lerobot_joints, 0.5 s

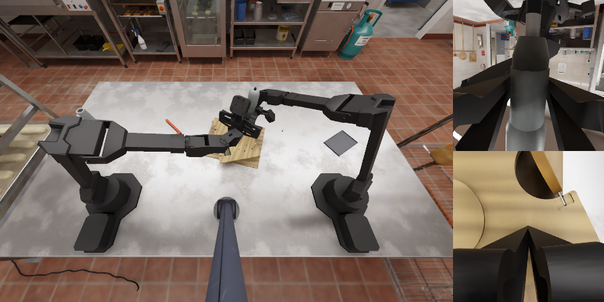R joints 43 29 85 15 50 -43, 419 -79 809, 7 34 -94, 98 -21 0, 0. L joints 80 25 84 -93 48 -75, 315 -89 1003, 84 -50 -18, 51 86 2, 29. Head 0 60. Camera -93 0 1412, 50 0 -87, 0 -100 0
{"right_j1.pos": 43.0, "right_j2.pos": 29.0, "right_j3.pos": 84.9, "right_j4.pos": 15.2, "right_j5.pos": 50.4, "right_j6.pos": -43.2, "right_grip.pos": 0, "left_j1.pos": 79.7, "left_j2.pos": 24.7, "left_j3.pos": 83.9, "left_j4.pos": -92.8, "left_j5.pos": 47.9, "left_j6.pos": -75.1, "left_grip.pos": 44, "pan.pos": 0.0, "tilt.pos": 59.9}

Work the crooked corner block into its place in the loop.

{"right_j1.pos": 43.1, "right_j2.pos": 25.6, "right_j3.pos": 82.8, "right_j4.pos": 13.2, "right_j5.pos": 56.6, "right_j6.pos": -35.7, "right_grip.pos": 0, "left_j1.pos": 76.1, "left_j2.pos": 11.1, "left_j3.pos": 102.9, "left_j4.pos": -96.2, "left_j5.pos": 51.9, "left_j6.pos": -67.6, "left_grip.pos": 29, "pan.pos": 0.0, "tilt.pos": 59.9}
